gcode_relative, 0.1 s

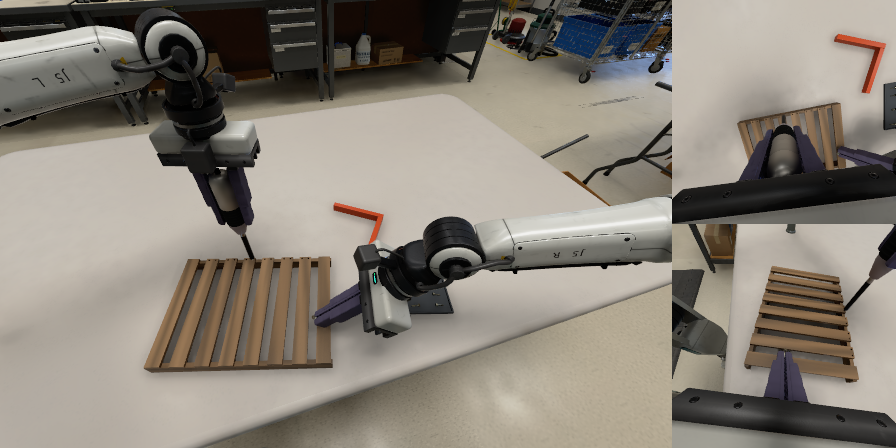R 345 28 47, -2 63 -78, 100 5 1, 2. L 477 188 166, -3 0 -100, 0 -100 0, 36. Base. Head 1 48. Camera 147 2 514, 67 2 -74, 2 -100 0

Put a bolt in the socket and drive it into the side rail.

T1 G91 G1 X0.0 Y0.0 Z0.0 A0.0 B0.0 C0.0 S0.5
T2 G91 G1 X0.0 Y0.0 Z-0.6 A0.0 B0.0 C0.0 S26.0
